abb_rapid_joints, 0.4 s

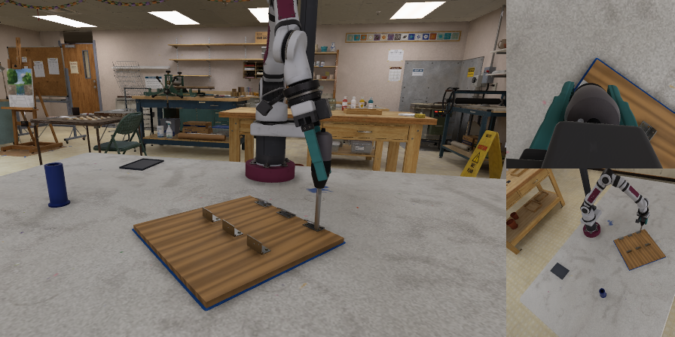R joints -13 32 100 12 51 -99, 417 168 138, 6 32 -95, 98 -17 0, 38. Camera 1015 151 295, -95 -20 -26, -21 98 2
MoveAbsJ [-12.7,31.6,99.5,11.6,51.4,-98.5], vmax, fine, tool0;
g_MoveTo 37.9;

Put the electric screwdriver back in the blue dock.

MoveAbsJ [-9.2,28.5,98.5,9.1,55.0,-94.4], vmax, fine, tool0;
g_MoveTo 27.8;
